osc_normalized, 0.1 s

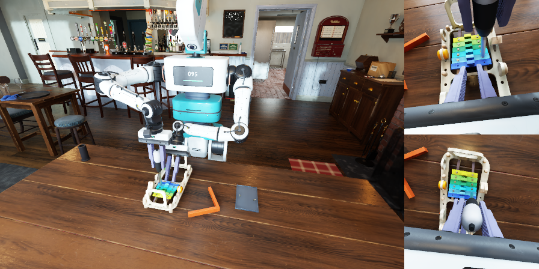R 459 -79 147, 0 0 -100, -1 -100 0, 34. L 420 -48 44, 65 0 -76, -1 -100 0, 25. Base. Camera 1101 245 644, -88 -18 -45, -20 98 1

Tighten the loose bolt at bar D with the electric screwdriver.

[-0.004, -0.004, -0.002, 0.000, 0.000, 0.000, 0.62, 0.000, 0.000, 0.000, 0.000, 0.000, 0.000, 0.62, 0.000, 0.000, 0.000]
